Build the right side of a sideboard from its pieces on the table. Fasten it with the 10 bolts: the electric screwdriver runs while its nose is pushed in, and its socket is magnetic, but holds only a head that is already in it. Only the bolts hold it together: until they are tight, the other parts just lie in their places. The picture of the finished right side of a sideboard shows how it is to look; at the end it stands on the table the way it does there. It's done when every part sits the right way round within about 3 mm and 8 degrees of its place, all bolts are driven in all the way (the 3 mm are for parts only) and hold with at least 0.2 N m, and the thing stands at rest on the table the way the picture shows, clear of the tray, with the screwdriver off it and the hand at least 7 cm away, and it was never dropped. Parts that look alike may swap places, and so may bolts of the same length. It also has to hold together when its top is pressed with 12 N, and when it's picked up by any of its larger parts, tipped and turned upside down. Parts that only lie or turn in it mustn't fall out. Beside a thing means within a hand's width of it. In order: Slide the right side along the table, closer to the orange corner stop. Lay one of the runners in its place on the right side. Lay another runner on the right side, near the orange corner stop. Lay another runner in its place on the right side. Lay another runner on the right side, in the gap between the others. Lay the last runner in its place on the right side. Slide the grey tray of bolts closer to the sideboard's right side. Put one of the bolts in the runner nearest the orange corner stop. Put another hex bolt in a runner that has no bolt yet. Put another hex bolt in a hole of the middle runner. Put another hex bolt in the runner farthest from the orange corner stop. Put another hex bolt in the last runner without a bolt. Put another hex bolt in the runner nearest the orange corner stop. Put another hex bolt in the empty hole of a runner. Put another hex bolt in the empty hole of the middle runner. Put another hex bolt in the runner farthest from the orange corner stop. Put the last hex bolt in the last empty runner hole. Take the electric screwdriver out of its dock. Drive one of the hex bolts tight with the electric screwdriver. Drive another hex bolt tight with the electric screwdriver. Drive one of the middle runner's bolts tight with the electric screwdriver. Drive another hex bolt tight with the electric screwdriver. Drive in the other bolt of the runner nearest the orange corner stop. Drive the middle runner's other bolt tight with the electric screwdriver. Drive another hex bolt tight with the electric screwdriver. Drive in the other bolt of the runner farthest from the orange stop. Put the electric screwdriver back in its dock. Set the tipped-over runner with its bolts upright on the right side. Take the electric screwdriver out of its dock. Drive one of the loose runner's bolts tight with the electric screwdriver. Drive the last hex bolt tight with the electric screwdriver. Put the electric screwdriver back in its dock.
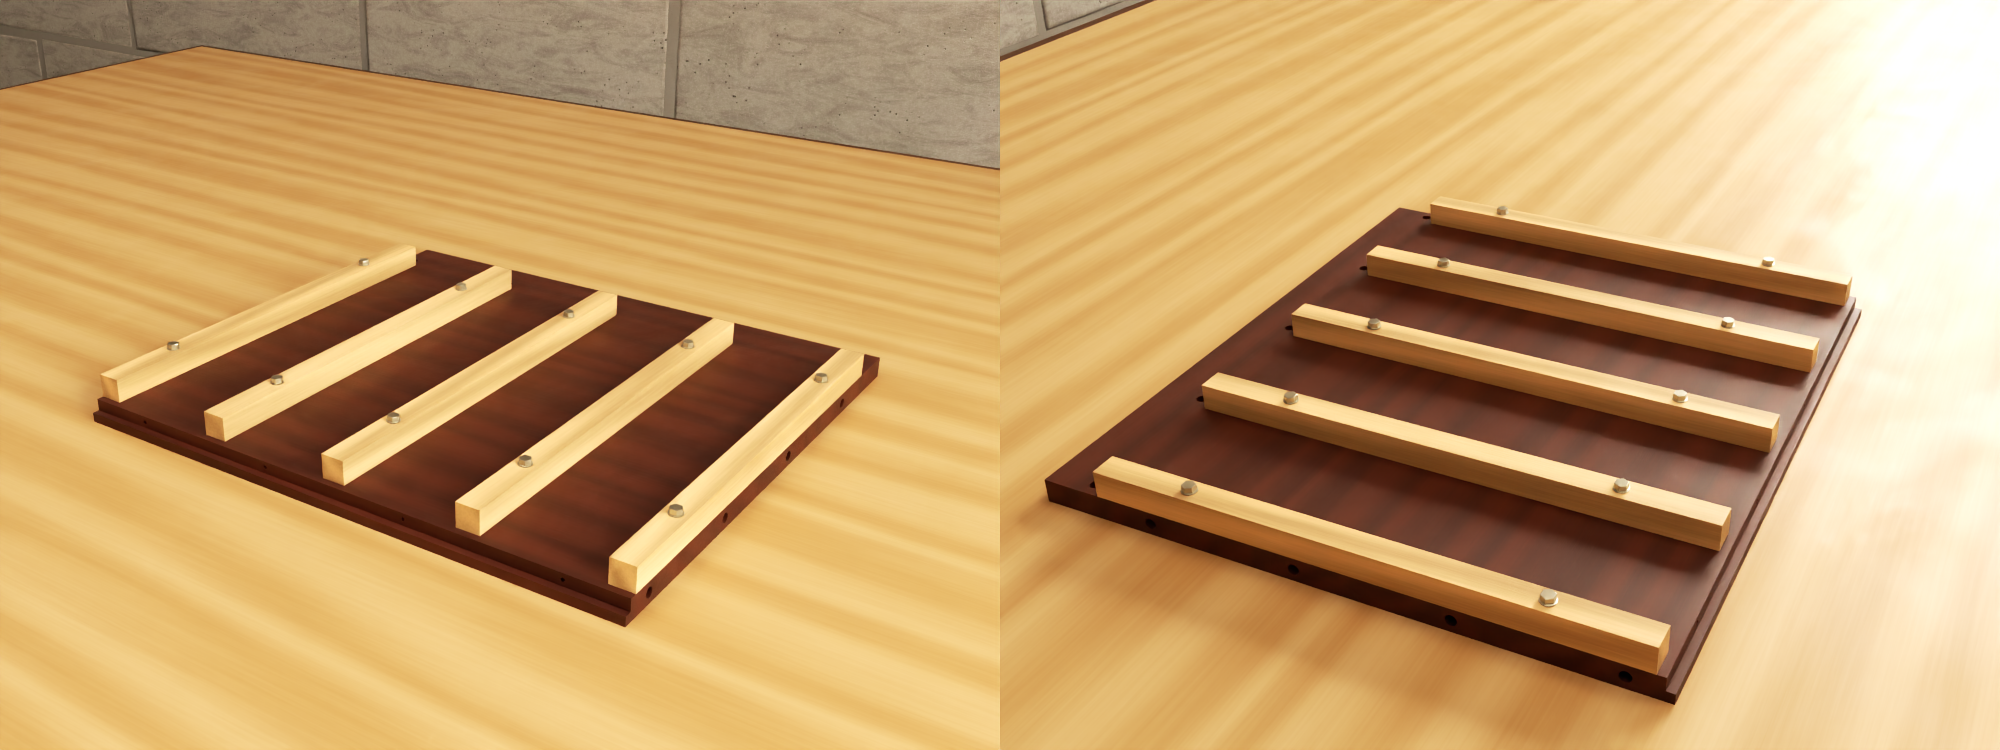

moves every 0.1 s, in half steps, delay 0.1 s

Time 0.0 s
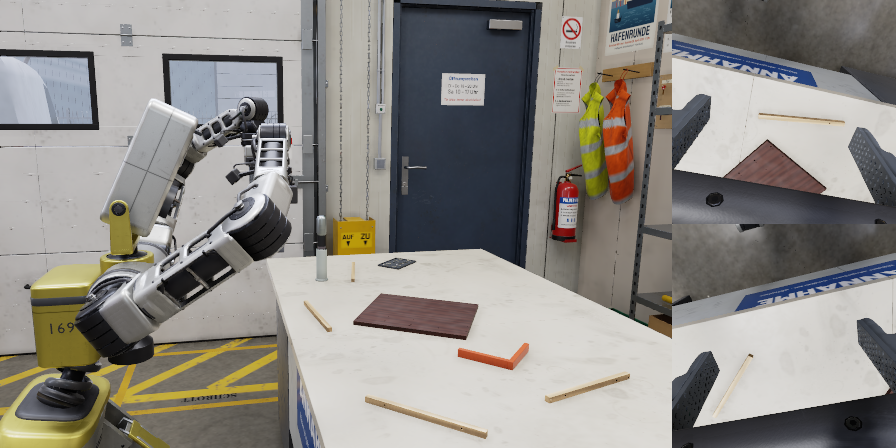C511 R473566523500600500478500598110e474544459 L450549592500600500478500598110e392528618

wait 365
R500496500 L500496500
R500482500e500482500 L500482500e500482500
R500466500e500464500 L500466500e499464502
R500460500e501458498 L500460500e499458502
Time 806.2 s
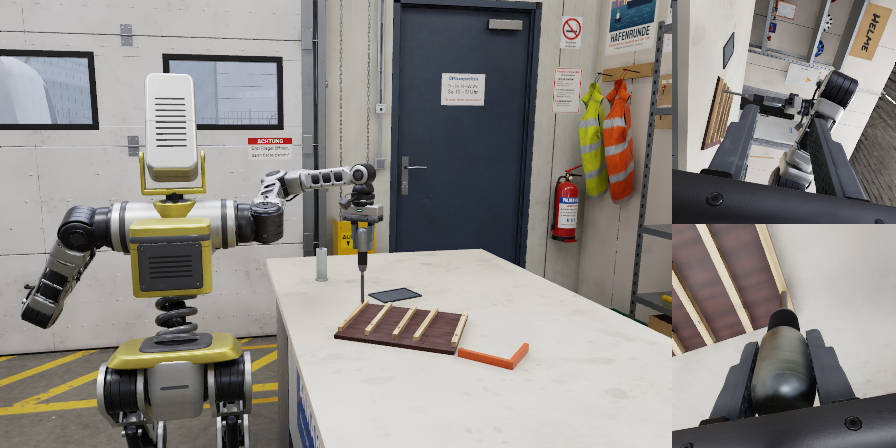C511 R521593637501600500409501542035e455550666 L369588663598500521500400500040e307624589

hold
R499508502
R499510502
hold
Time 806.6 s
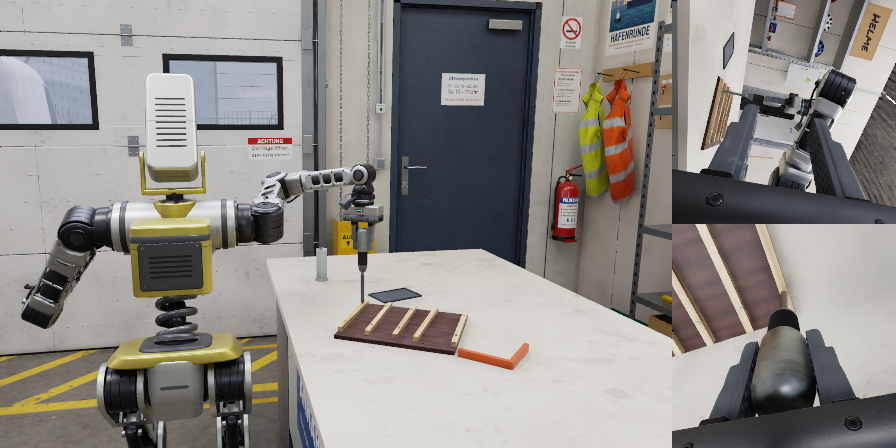C511 R521593637501600499409501542035e456551666 L369588663598500521500400500040e307624589

hold
hold
R498508499
R498510499
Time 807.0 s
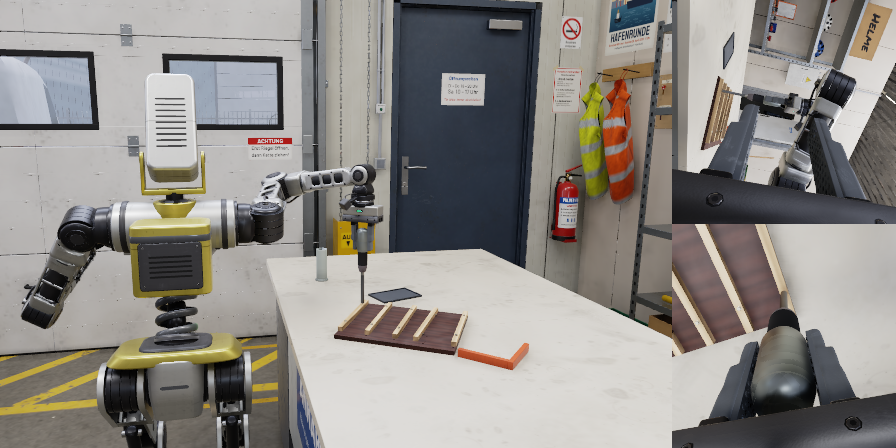C511 R521593637501600499409501542035e455551666 L369588663598500521500400500040e307624589

hold
hold
hold
R499510502
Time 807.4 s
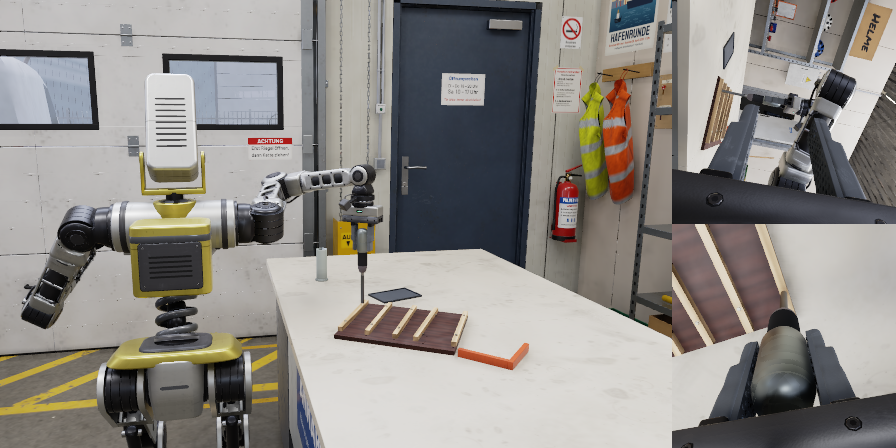C511 R521594637501600500409501542035e455551666 L369588663598500521500400500040e307624589

hold
hold
R500510500
hold
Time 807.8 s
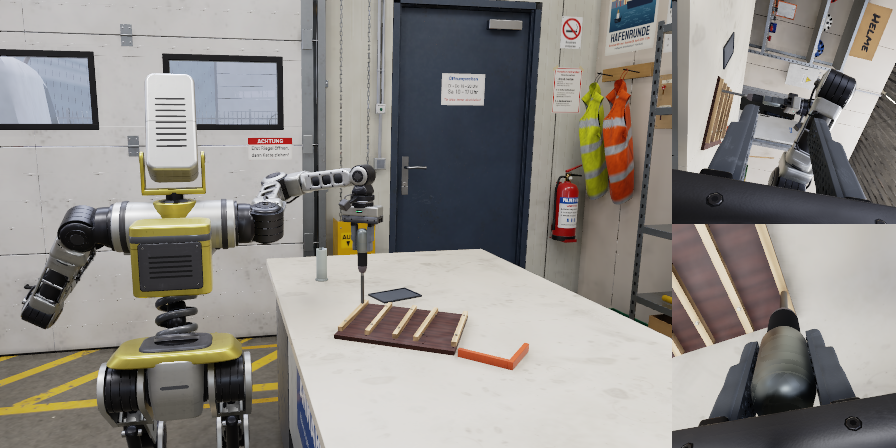C511 R521594637501600499409501542035e455551666 L369588663598500521500400500040e307624589

hold
hold
R500510500
hold
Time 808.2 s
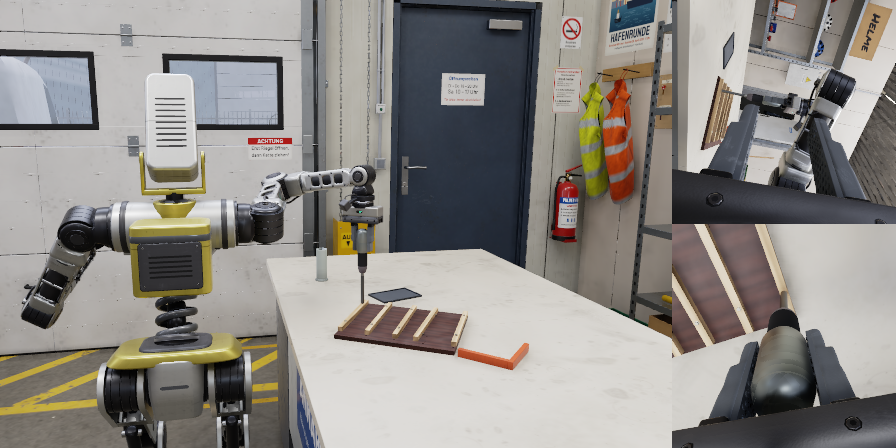C511 R521594637501600500409501542035e455551666 L369588663598500521500400500040e307624589

hold
hold
R499510502
hold
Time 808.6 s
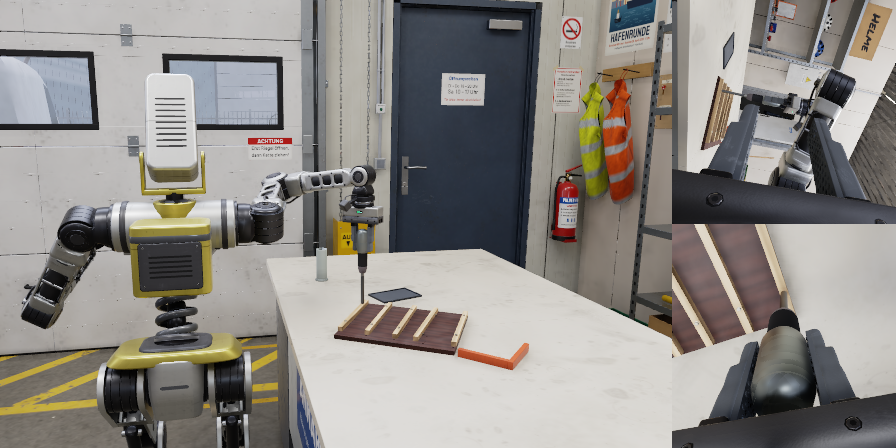C511 R521594637501600500409501542035e455551666 L369588663598500521500400500040e307624589

hold
R500510500
hold
hold
